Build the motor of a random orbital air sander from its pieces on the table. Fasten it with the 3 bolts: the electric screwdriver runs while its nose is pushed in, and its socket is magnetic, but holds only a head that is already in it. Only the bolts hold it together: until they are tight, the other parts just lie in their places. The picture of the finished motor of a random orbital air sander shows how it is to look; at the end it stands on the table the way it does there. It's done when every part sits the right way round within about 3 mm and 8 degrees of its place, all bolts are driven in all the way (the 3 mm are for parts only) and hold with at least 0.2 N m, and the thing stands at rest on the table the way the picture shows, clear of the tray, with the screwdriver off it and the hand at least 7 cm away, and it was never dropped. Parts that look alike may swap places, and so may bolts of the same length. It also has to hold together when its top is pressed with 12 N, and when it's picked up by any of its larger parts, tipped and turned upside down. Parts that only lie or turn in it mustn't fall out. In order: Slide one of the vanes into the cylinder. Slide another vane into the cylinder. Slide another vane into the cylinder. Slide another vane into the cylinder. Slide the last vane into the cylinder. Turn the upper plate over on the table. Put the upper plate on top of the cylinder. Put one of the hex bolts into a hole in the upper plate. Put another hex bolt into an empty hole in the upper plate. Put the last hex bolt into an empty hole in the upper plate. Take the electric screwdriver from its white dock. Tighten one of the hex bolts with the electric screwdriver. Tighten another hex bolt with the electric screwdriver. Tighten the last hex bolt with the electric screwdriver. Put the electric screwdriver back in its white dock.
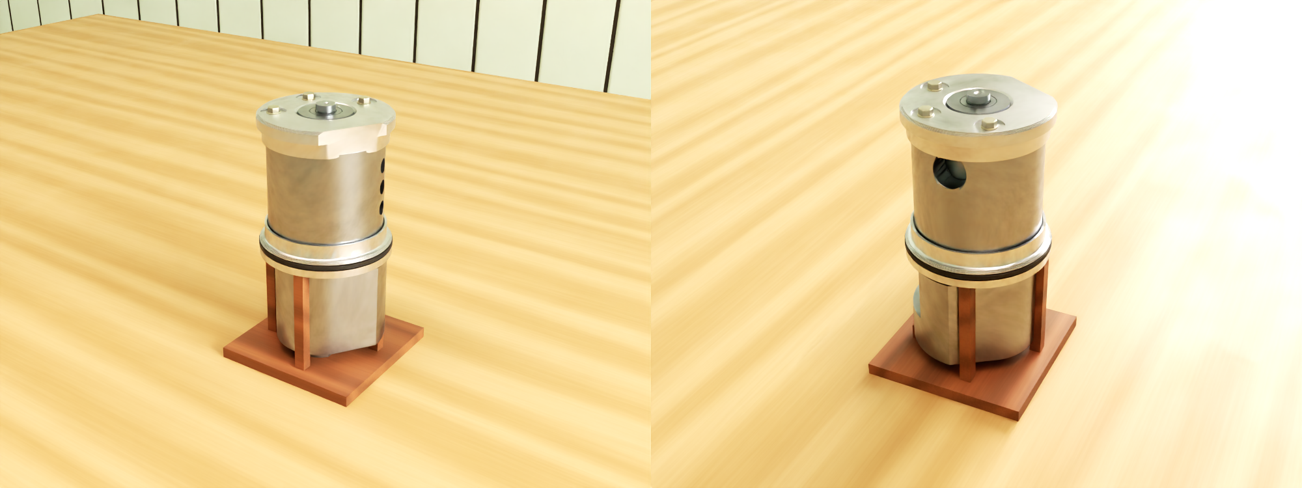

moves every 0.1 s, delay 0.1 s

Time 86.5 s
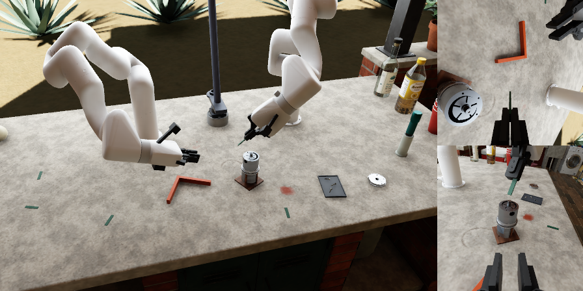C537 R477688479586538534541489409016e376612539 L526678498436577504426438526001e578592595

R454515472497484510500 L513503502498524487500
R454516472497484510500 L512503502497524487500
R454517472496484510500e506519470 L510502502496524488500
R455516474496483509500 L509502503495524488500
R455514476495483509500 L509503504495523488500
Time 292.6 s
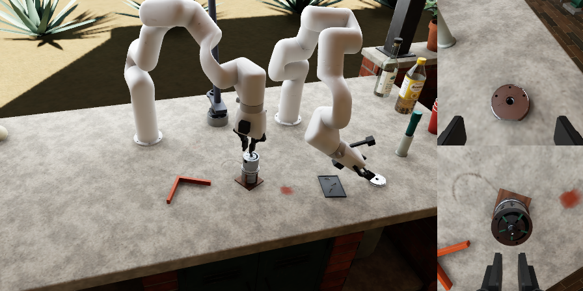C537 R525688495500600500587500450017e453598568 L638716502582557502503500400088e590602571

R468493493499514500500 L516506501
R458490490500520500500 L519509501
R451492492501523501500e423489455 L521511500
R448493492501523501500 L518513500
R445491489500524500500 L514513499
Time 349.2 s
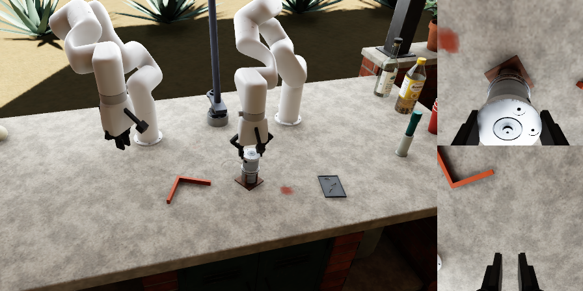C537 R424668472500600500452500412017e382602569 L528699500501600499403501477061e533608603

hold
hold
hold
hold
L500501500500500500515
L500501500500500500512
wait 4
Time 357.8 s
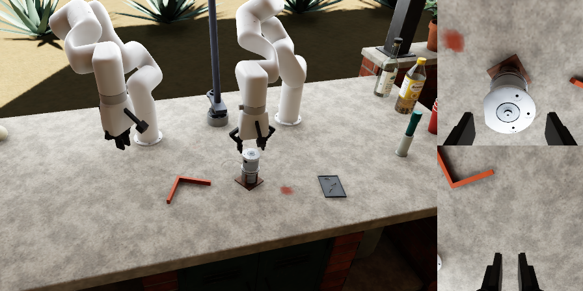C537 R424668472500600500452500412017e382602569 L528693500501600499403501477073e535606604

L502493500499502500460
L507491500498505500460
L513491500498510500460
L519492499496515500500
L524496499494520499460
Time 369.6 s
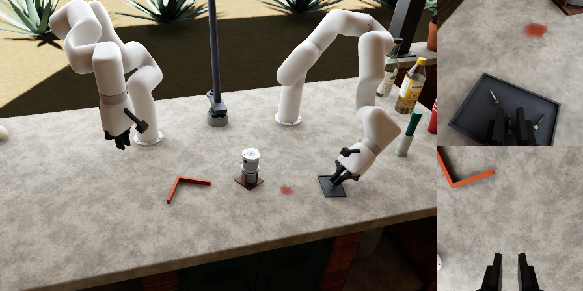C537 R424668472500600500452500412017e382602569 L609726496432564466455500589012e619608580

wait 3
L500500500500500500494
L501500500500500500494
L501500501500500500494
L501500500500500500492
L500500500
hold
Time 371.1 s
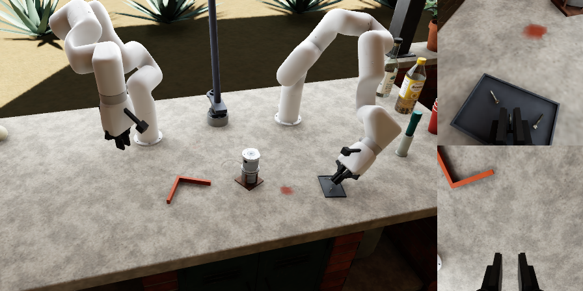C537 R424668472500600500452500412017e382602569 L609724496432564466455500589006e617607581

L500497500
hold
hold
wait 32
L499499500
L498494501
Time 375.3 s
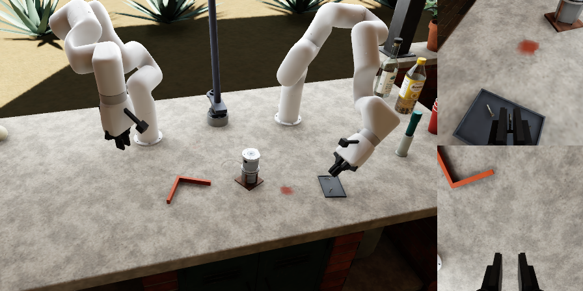C537 R424668472500600500452500412017e382602569 L604715498432564465455500589006e610601585

L459468515
L457468516
L457467515501500500500
L460469513502501499500
L460472508503502495500
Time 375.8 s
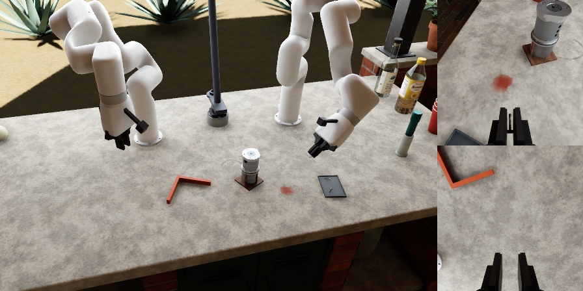C537 R424668472500600500452500412017e382602569 L583698505432565465455500589006e584592598

L462478503505504491500
L462484498507505486500
L462488495508506481500e471506516
L463491494509507478500
L462492494509507476500
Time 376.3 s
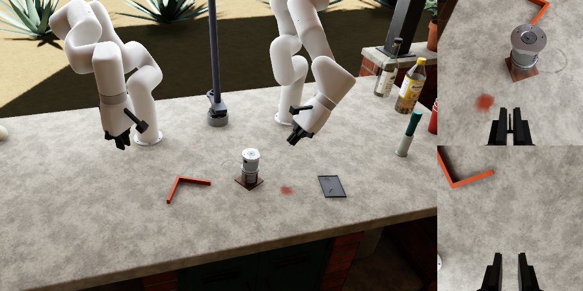C537 R424668472500600500452500412017e382602569 L561687506447582479462499592006e561594611

L464493494508507476500
L463492493507507476500e489503494
L465493493507507476500
L464493493507507476500e491503481
L466492493506507476500
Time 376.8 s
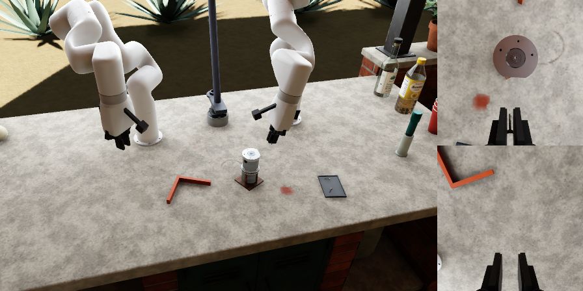C537 R424668472500600500452500412017e382602569 L544684503481598495472499596006e557595608

L465491493505507476500
L467496495504507478500
L469502498504506481500
L479507499503504485500
L487509500502503491500
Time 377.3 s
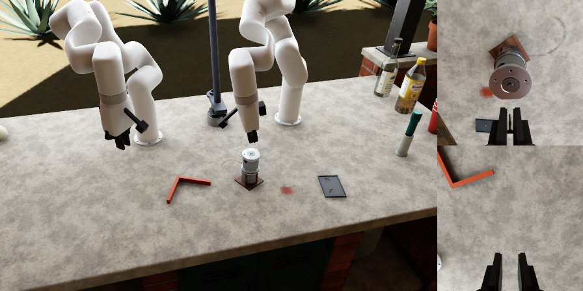C537 R424668472500600500452500412017e382602569 L527681500521598504483499599006e541603599

L493510500501502496500
L497508499
hold
hold
hold
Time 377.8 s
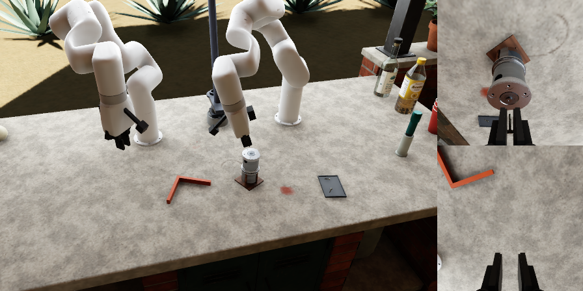C537 R424668472500600500452500412017e382602569 L524686500530595505486499599006e535607597

hold
hold
L500500500500500499500
hold
hold
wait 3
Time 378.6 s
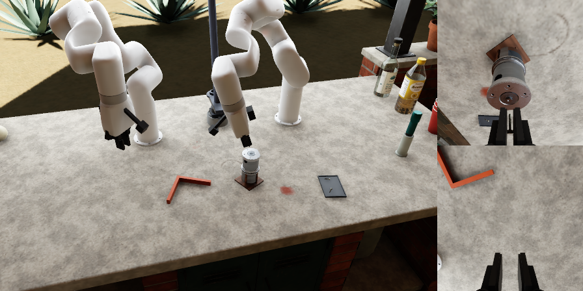C537 R424668472500600500452500412017e382602569 L524685500530595505486499599006e535608597

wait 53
L499502500499500503500
L496506499499500508500
L494510499498499511500
L492512499498499513500
L492512500498500512500
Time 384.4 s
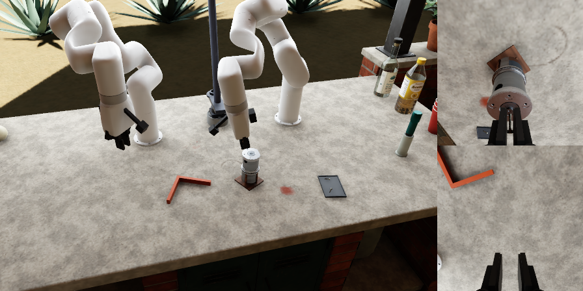C537 R424668472500600500452500412017e382602569 L522688500520598504485499599006e537606597

L496509499499500508500
L498507500
L500505500499500501500
L501503500
L501502500
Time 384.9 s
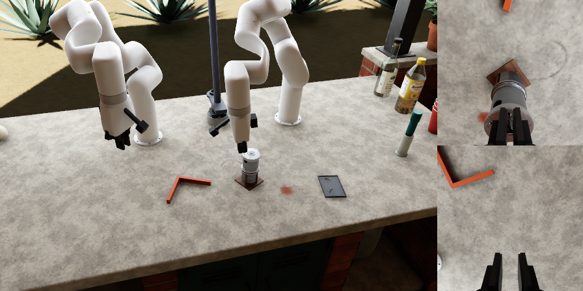C537 R424668472500600500452500412017e382602569 L520693499510599502486499599006e540604598

L500502500
hold
L500501500
hold
L501501500
L501501500500500499500
L501501500501500496500
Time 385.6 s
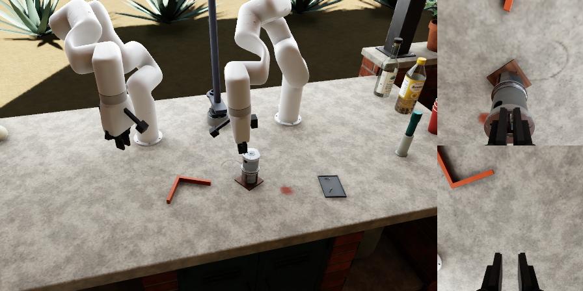C537 R424668472500600500452500412017e382602569 L521693499510599502486500599006e540604598

L499502500502500492500
L498502500502501489500
L497503500502501487500
L497503500502500485500
L497504500502500484500
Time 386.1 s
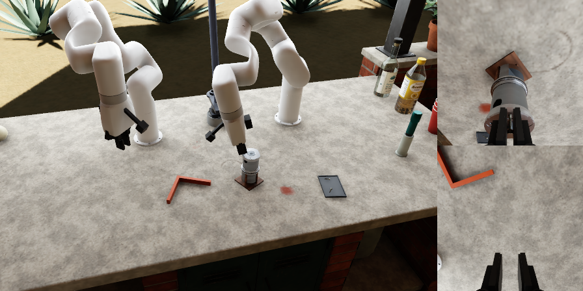C537 R424668472500600500452500412017e382602569 L520694499530595505486499599006e531611596

L497504499502500484500
L497503499502500485500
L498502499502500488500
L499501499501500494500
hold
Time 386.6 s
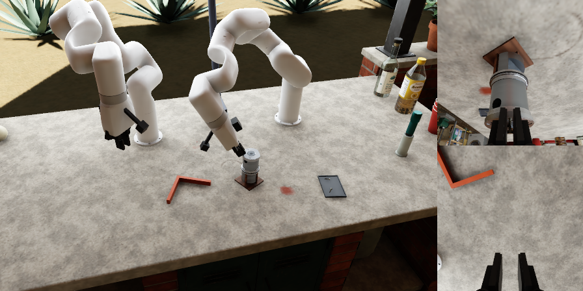C537 R424668472500600500452500412017e382602569 L518696499550586508486499599006e523620592

hold
hold
hold
hold
L500500500500500500515
L500500500500500500506
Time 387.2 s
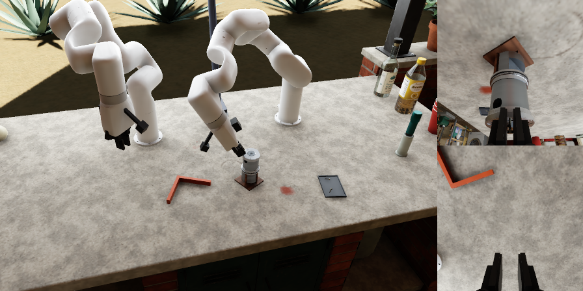C537 R424668472500600500452500412017e382602569 L519696499550586508486499599006e523621592

hold
hold
hold
hold
hold
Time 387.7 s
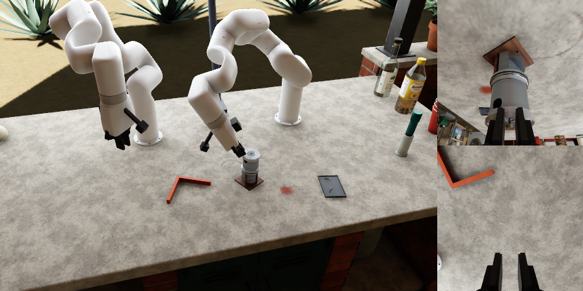C537 R424668472500600500452500412017e382602569 L518696499550586508486499599012e523621592

L500498500
L500496500
L500492500
L501490500499500502500
L503486501498500506500
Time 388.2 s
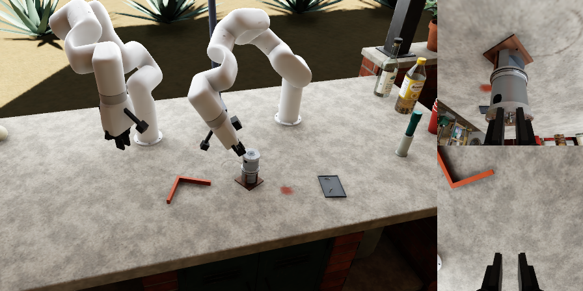C537 R424668472500600500452500412017e382602569 L519694499550586508486499599012e523621592

L506484502498500509500
L508484502498500512500
L508487502498500512500
L508490500498500510500
L503494501499500506500
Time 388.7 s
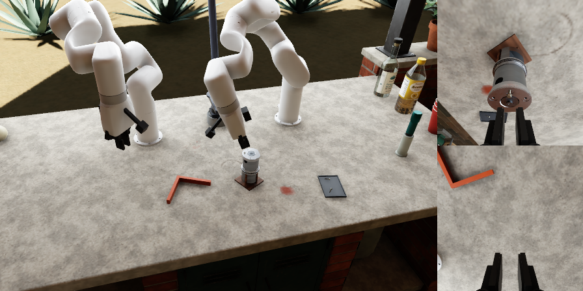C537 R424668472500600500452500412017e382602569 L522686500534594504486501599012e531611597

L501497500500500503500
L500499500
L501500500
hold
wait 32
L502500501
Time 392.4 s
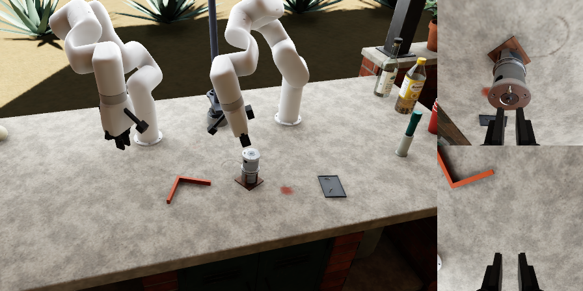C537 R424668472500600500452500412017e382602569 L523685500531595504486500599012e534608598

L507501503500498501500
L515501505499495503500
L527502507499492505500
L537502510498489506500
L547503512498487508500
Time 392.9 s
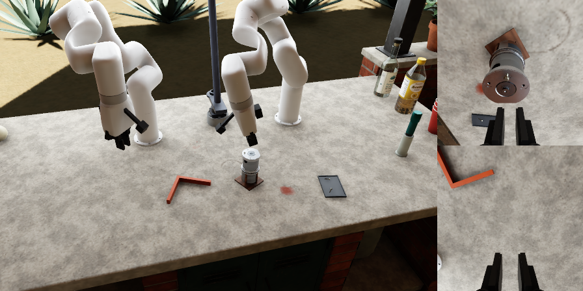C537 R424668472500600500452500412017e382602569 L531686502525597505478501597012e538605600

L549504513497486509500
L553507514497484509500e523488517
L552510512496485510500
L552514504494485512500
L550518495492485513500e514494498
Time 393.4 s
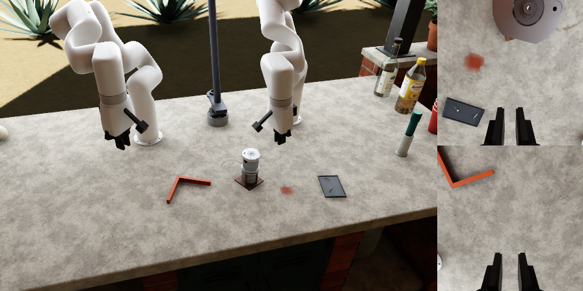C537 R424668472500600500452500412017e382602569 L557689509507600503453501588012e551597608

L548522486491486514500
L549525479488485516500
L548527477487485516500
L543526478486487515500
L547527478484485514500
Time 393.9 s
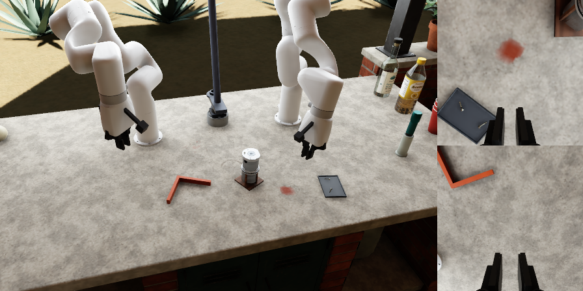C537 R424668472500600500452500412017e382602569 L581701500482597484432500573012e567592601

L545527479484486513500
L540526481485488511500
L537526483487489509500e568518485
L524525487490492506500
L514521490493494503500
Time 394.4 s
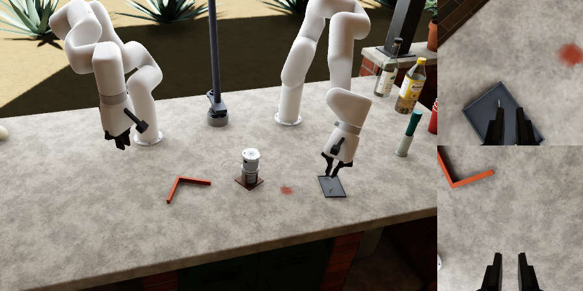C537 R424668472500600500452500412017e382602569 L603716492469585456417499556012e600596591

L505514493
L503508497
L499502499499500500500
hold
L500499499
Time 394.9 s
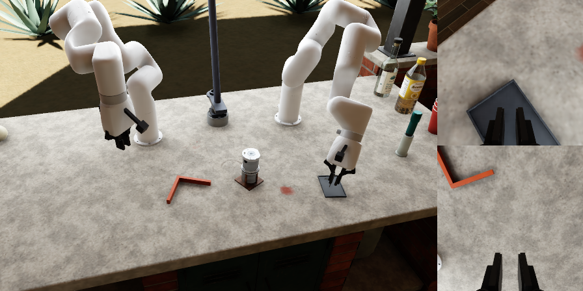C537 R424668472500600500452500412017e382602569 L605722491470582452415500553012e615602588

hold
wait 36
L500500501
L502500503
L504500506
L506500510
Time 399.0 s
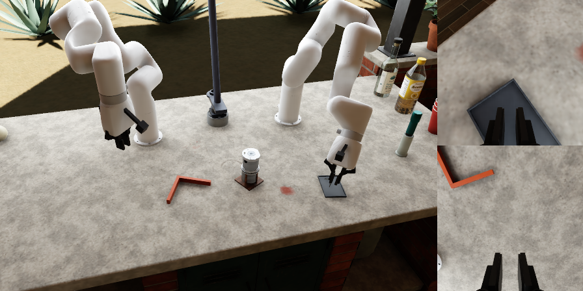C537 R424668472500600500452500412017e382602569 L606722491470582451415500553012e615602589

L507500512
L507500510
L504500506
L502501504
L500500501
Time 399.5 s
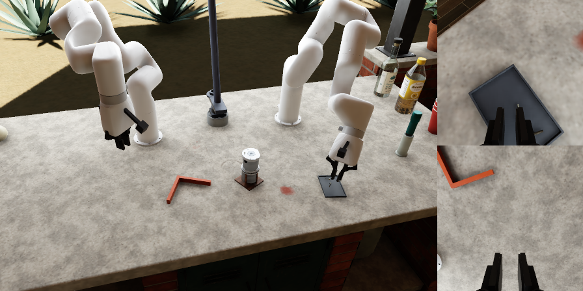C537 R424668472500600500452500412017e382602569 L608722496470582451415500553012e615601592

hold
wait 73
L499498501
L498494502500499500500
L497492503500497500500
L496492505500496500500
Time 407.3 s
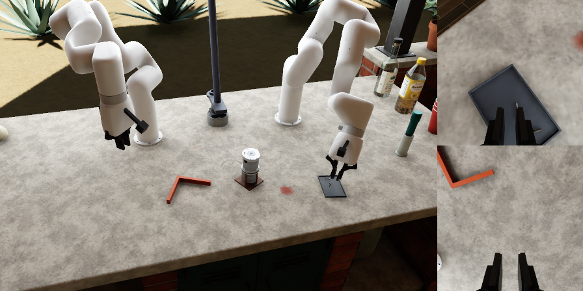C537 R424668472500600500452500412017e382602569 L608721496470582451415500553012e613600593

L496497506500496500500
L497503505500496500500
L499507503
L499508502
L499506501
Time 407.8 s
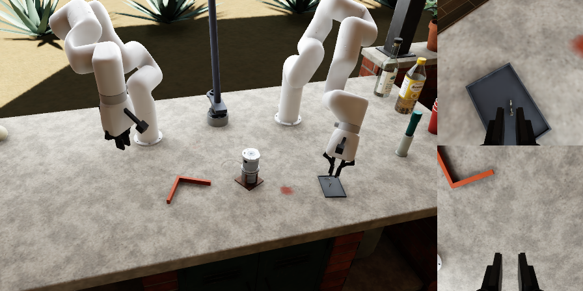C537 R424668472500600500452500412017e382602569 L606720499473582449412500547012e614600595

hold
hold
hold
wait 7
L500501500
hold
